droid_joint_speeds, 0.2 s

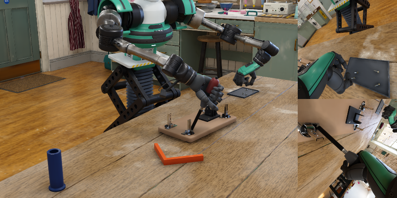R joints 87 41 -89 52 -46 41 24, 751 -254 137, 90 9 -43, -27 88 -39, 0, tips 36 62 103, 20 36 70, 6 35 70, -9 30 68, -21 29 66. L joints 60 45 -54 75 98 -104 -104, 461 254 44, -5 5 -100, 66 75 1, 4, tips 17 -33 106, 18 -61 108, 6 -44 74, -10 -40 66, -21 -39 59. Torso joints 226. Base. Camera 1612 -1289 594, -73 60 -31, 64 77 -1

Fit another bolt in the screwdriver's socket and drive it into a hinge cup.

[0.10, -0.02, -0.01, 0.00, -0.05, 0.02, 0.10, 1.00, 0.000, 0.000, 0.000, 0.000, 0.000, 0.000, 0.000, 0.000, 0.000, 0.000, 0.000, 0.000, 0.000, 0.000, 0.000, 0.00, 0.00, 0.00, 0.01, 0.00, 0.00, 0.00, 0.96, 0.000, 0.000, 0.000, 0.000, 0.000, 0.000, 0.000, 0.000, 0.000, 0.000, 0.000, 0.000, 0.000, 0.000, 0.000, 0.001, 0.000, 0.000, 0.00]
